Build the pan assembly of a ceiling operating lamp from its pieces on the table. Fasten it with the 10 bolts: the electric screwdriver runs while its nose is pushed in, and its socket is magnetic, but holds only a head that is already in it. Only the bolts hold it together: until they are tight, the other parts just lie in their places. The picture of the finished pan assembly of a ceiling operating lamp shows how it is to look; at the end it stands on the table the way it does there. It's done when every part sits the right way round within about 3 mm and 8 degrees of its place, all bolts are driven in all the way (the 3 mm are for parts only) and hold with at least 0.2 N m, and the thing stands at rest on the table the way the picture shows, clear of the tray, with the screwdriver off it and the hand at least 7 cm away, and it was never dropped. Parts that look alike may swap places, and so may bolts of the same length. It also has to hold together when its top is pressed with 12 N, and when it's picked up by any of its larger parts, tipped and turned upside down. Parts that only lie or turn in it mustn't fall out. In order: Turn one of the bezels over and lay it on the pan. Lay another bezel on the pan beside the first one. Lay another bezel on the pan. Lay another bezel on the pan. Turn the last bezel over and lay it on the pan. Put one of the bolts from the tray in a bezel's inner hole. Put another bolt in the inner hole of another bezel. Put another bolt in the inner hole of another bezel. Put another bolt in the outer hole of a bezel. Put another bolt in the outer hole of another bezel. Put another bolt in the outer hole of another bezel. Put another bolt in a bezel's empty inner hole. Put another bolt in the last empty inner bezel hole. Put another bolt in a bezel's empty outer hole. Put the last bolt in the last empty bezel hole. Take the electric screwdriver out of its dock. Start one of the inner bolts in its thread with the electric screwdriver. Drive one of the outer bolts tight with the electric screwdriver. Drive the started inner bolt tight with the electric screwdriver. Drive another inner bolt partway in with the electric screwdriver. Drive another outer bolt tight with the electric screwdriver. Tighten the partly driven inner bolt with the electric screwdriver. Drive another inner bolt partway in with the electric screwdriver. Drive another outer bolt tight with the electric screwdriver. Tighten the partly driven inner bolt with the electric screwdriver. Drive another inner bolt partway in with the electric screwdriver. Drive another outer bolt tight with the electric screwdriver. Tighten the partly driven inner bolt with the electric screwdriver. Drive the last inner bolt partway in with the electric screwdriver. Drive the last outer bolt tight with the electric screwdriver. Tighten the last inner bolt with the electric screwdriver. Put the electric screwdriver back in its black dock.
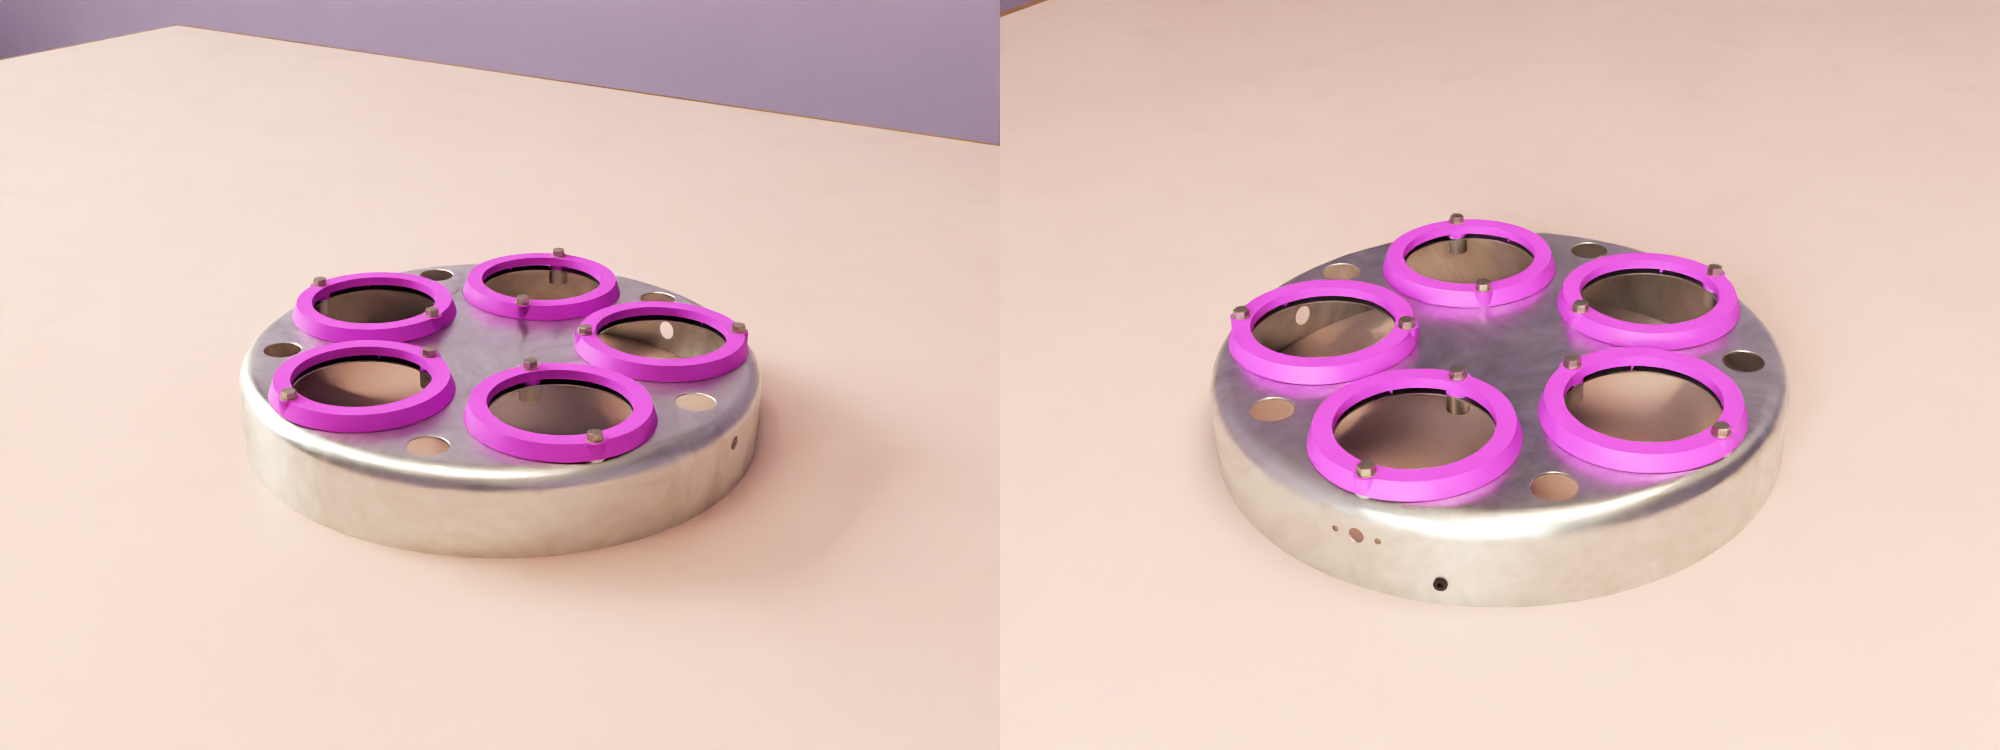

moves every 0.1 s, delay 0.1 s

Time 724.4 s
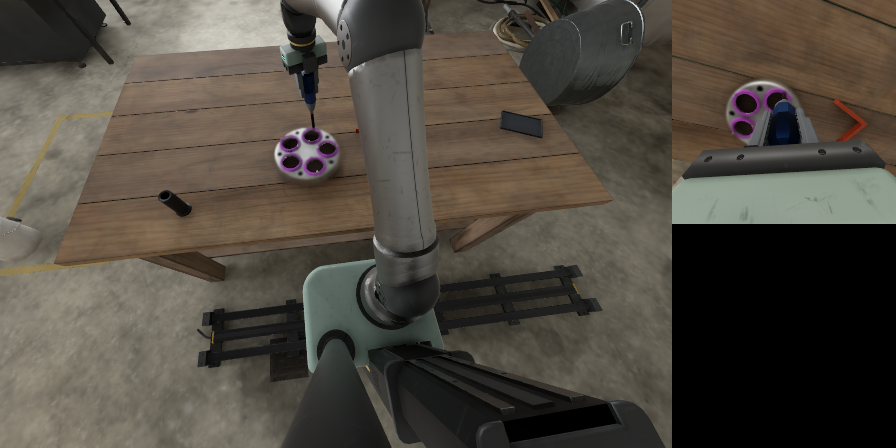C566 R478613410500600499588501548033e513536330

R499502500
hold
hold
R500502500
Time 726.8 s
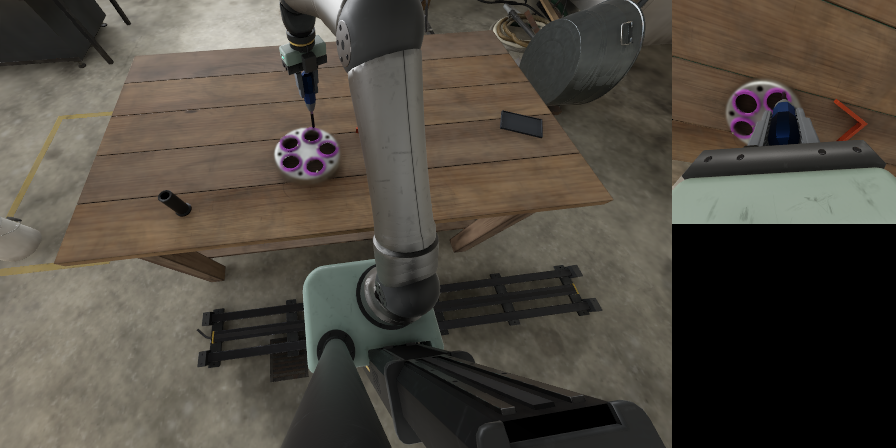C566 R478613410500600499588500548033e513536330

hold
hold
R500501500
R500503500
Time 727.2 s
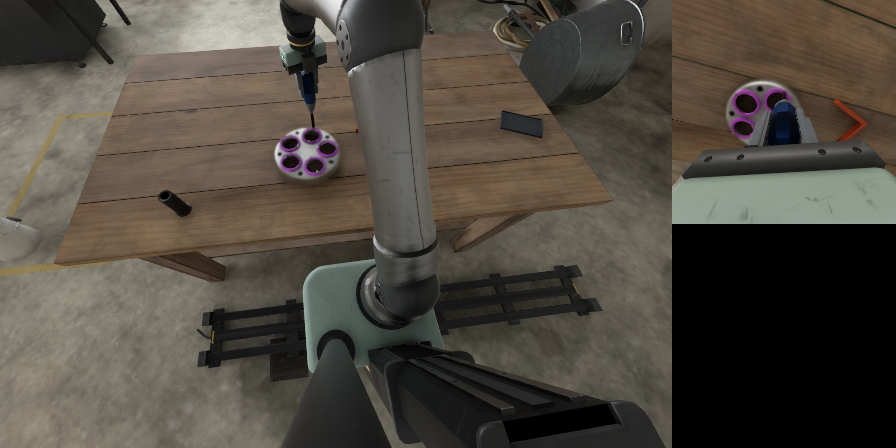C566 R478613410500600499588500548033e513536330

R500506500
R500508501
R500507501
R500507500
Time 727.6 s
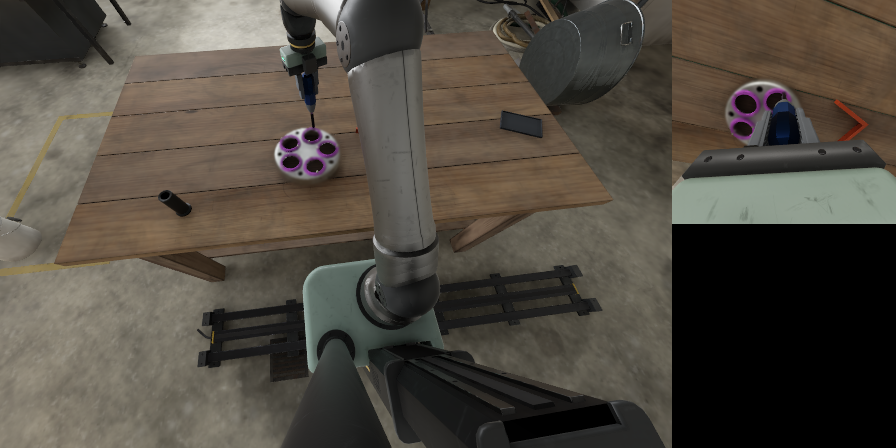C566 R478614410500600499588500548033e513536330

R500507500
R500508500
hold
R500509500
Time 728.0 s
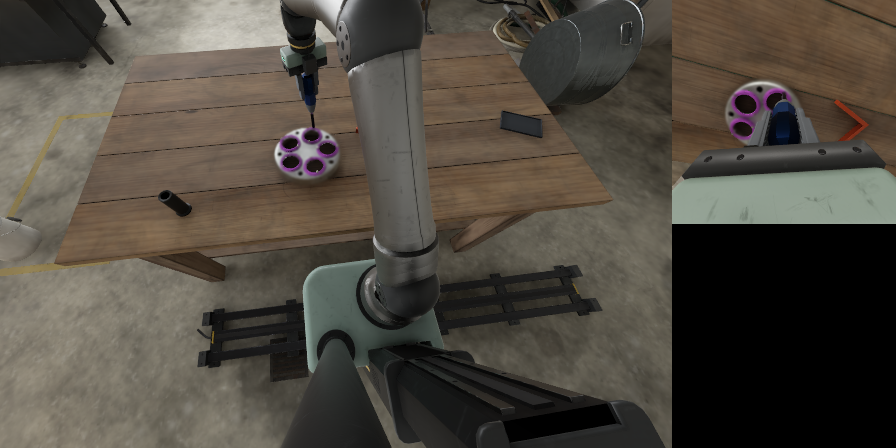C566 R478614410500600499588500548033e513536331

hold
hold
hold
hold
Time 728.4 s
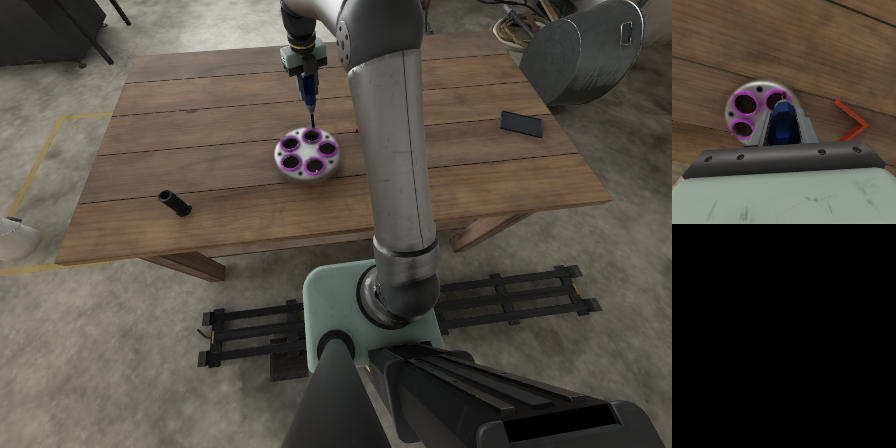C566 R478614410500600499588500548033e513536331

R500509501
hold
R500509500
R500510500
